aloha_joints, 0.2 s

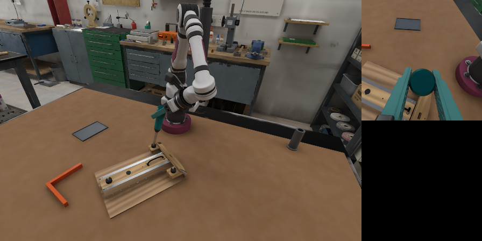R joints -35 24 105 -65 112 -67, 268 44 237, -21 -73 -66, -97 26 1, 34. Camera 785 337 599, -78 -30 -55, -39 92 4
[-0.608, 0.422, 1.840, -1.136, 1.948, -1.164, 0.43]

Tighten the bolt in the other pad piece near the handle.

[-0.614, 0.431, 1.832, -1.138, 1.953, -1.161, 0.31]
